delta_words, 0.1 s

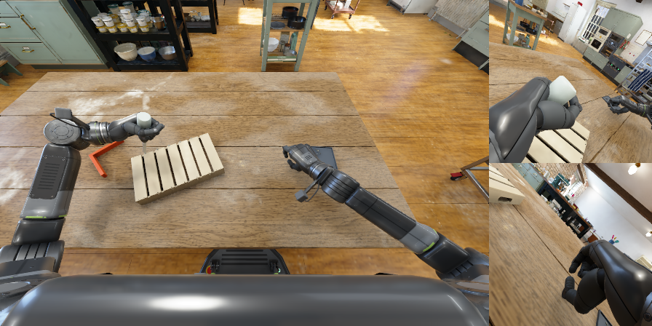R 164 521 346, -17 86 49, -45 -51 74, 0, tips 17 36 106, 18 58 108, 6 44 74, -10 40 66, -21 39 60. L -246 379 334, 88 41 -24, -31 9 -95, 0, tips 35 -63 103, 20 -36 70, 6 -35 70, -9 -31 65, -21 -29 64. Base. Head 0 53. Camera 1322, 0 85 53, 100 0 0

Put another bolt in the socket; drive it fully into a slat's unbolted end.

R right 4 up 2 away 4 tipaway 2 ccw 8 tipright 5 open 1t500500500i500501499m500500500r500500500l500500500 L up 1 tipaway 0t499498499i501491486m500489489r498487488l499489483 B500500500
